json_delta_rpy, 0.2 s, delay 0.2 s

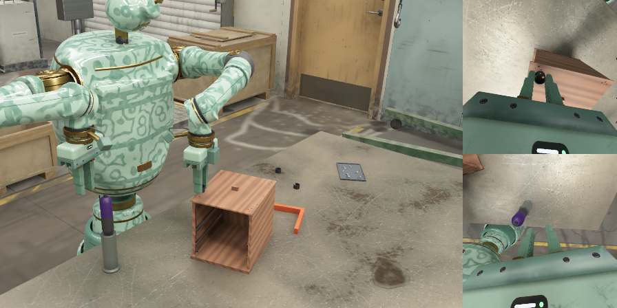R 341 -342 268, 0 -1 -100, 29 -96 1, 24. L 473 -84 218, -1 0 -100, -31 95 0, 22. Base. Camera 1247 -921 809, -57 71 -40, 77 64 3

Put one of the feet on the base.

{"left": {"position": {"x": -1.2, "y": -3.3, "z": -3.9}, "grip": 0.00}}
